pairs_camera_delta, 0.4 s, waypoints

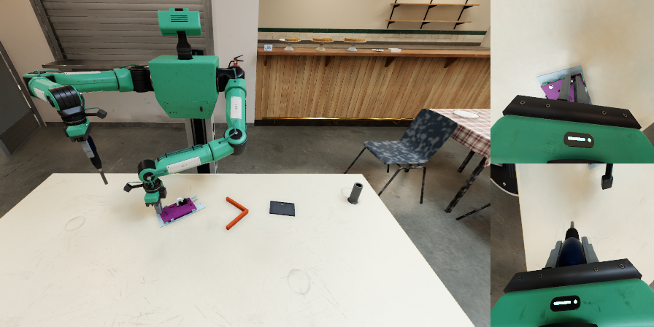R -591 -46 855, 2 82 57, 37 53 -77, 37. L -375 201 975, -1 83 56, -8 -56 82, 8. Base. Camera 1510, 1 -83 -56

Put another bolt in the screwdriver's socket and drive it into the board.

R: position x=+0 y=-1 z=-1 grip=-37 | L: position x=-1 y=-5 z=-1 rotation rx=+0.1 ry=+6.1 rz=+4.6 grip=-8 | base forward=+0 left=+0 turn_left=+0.0
